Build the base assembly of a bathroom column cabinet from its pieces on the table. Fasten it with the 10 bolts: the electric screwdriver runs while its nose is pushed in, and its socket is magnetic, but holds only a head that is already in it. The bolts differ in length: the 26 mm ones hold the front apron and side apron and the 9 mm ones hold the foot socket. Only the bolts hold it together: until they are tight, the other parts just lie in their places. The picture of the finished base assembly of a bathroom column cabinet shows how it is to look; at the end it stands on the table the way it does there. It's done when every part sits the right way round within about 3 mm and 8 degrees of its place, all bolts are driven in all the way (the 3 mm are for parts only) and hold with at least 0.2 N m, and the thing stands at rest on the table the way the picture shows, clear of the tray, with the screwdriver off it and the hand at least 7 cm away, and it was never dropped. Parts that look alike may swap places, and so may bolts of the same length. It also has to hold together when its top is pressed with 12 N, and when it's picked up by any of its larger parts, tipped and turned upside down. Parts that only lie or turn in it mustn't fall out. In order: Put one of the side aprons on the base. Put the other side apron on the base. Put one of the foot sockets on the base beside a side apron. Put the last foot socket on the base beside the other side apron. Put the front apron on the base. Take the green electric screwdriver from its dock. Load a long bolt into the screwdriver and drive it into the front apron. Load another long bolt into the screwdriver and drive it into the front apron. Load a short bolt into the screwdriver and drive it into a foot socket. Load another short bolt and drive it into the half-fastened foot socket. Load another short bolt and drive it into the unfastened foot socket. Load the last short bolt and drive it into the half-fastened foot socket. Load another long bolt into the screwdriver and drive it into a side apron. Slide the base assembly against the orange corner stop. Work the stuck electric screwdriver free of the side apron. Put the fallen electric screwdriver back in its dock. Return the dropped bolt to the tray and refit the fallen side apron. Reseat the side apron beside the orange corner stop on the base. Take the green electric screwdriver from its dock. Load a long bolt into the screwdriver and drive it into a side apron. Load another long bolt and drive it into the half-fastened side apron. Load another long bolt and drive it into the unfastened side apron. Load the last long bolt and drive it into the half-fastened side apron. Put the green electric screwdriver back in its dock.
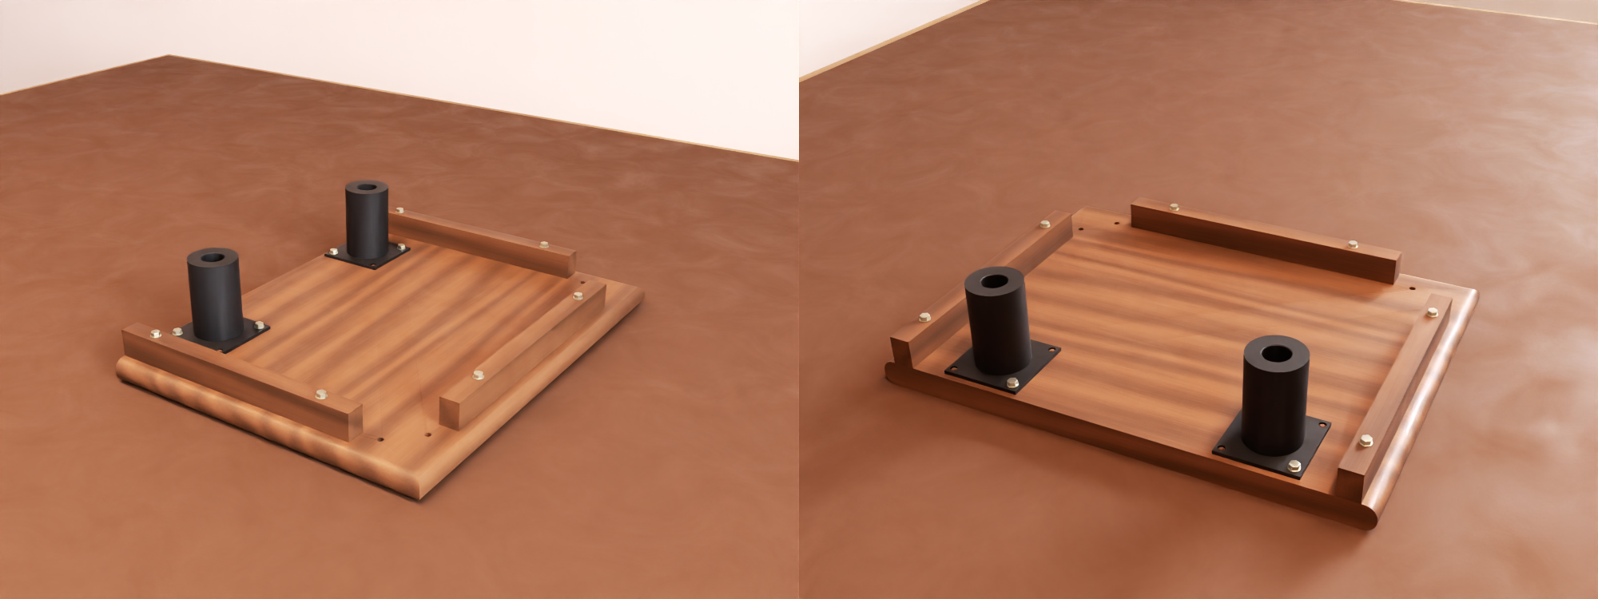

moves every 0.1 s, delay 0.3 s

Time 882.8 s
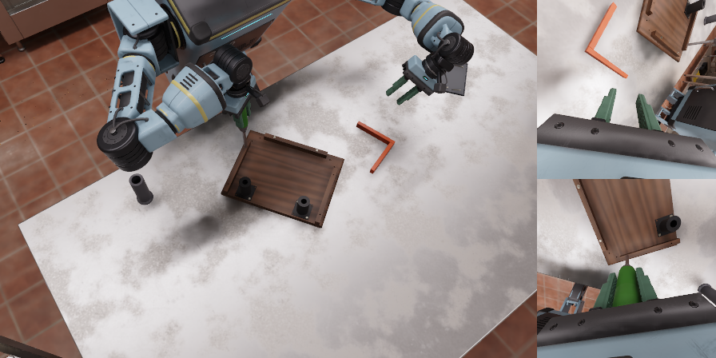C561 R486756437508600499458503409033e422716390 L590767464437577490425444535036e604742541

L451497479488519509500
L451498480488519509500
L451499480488519510500
L450499479487519510500e482512467
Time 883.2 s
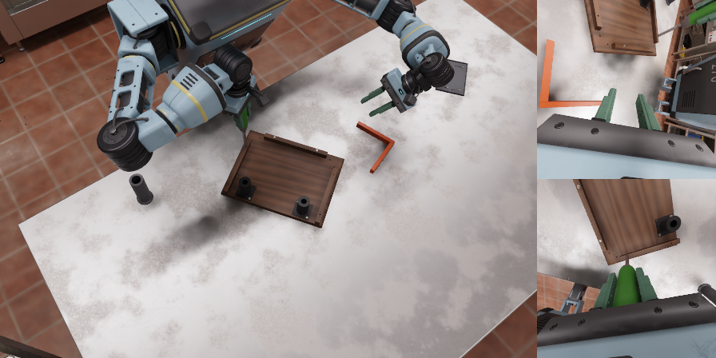C561 R486756437508600499458503409033e422716390 L569766453426567498449444565036e600749529

L450500481487518510500
L451500483488518511500
L451502485488517512500
L450503486488517512500
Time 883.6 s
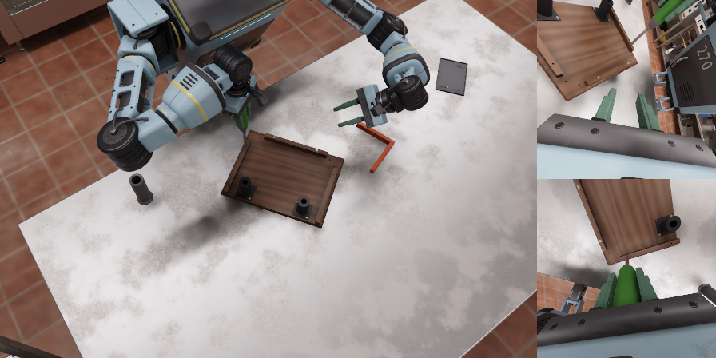C561 R486756437508600499458503409033e422716390 L547766445418556509479454586036e592754514

L449504487488516512500
L450505488488516512500
L450506489488516513500
L451507490488515512500
